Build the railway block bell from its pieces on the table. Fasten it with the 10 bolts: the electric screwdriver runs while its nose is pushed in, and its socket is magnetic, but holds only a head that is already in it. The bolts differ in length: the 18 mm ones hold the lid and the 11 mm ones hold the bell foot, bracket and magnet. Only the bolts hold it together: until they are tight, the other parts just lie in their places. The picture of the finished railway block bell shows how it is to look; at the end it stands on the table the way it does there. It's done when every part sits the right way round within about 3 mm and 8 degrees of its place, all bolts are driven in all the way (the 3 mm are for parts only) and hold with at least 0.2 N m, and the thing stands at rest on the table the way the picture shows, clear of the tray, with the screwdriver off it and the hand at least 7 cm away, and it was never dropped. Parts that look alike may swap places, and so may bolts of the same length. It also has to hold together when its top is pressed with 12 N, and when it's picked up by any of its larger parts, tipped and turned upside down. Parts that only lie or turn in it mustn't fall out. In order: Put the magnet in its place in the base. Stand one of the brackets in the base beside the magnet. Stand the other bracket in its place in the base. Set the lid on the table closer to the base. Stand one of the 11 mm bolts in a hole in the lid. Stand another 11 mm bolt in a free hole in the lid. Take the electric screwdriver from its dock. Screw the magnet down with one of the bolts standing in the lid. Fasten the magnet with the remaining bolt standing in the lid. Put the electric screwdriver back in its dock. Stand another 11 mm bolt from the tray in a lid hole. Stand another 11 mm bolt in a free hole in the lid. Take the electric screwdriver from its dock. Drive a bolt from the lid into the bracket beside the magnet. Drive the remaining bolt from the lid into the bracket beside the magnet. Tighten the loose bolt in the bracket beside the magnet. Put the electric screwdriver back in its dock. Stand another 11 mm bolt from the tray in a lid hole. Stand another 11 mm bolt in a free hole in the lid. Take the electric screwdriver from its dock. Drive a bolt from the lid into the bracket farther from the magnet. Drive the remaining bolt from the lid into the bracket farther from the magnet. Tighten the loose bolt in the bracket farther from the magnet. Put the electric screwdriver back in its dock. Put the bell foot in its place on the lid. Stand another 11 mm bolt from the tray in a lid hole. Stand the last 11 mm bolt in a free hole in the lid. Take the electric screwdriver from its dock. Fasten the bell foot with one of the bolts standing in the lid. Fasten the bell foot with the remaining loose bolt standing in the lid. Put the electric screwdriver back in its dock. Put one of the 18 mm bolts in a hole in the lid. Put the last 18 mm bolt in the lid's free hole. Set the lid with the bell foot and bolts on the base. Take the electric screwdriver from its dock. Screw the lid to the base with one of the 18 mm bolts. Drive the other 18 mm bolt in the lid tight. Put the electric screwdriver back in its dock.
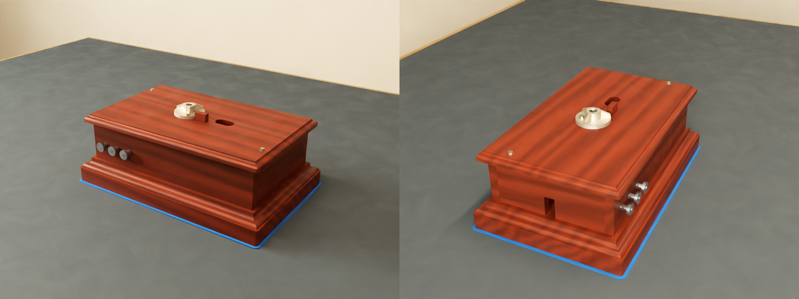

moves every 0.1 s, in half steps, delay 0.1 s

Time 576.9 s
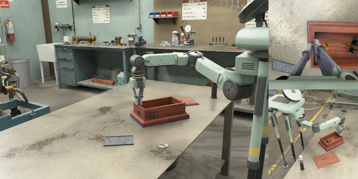C516 R506623613500600502591499540012e593566637

hold
R499500502502500501500
R499498504503502503500
R498498506510504506500
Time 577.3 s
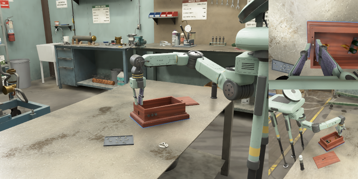C516 R506623614499600503592499540014e593566637

R495496509524502511500
R495496509535502514500
R498496506541500516500e502482494
R501498498542500518500e497498497
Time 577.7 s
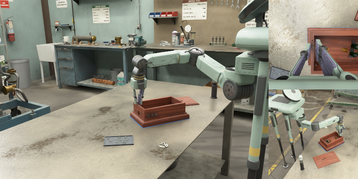C516 R505622615491597522592500538014e594562636

R501500496544500519500e492492493
R502500494544500519500e484498492
R502500494544500519500e476502489
R502502494545500517500
